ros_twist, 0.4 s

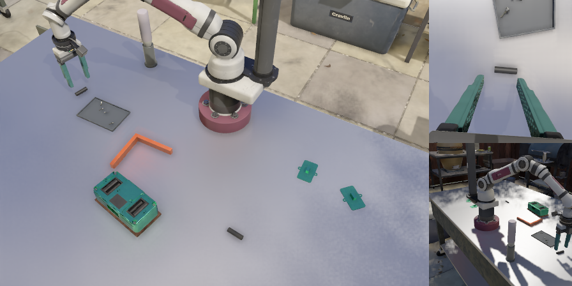R 152 -482 52, 0 0 -100, 98 -22 0, 54. Camera 783 442 936, -54 -34 -77, -52 86 -1

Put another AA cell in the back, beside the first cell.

twist: {linear: {x: 0.007, y: 0.004, z: -0.015}, angular: {x: 0.00, y: 0.00, z: 0.00}}
gripper: {position: 0.054}
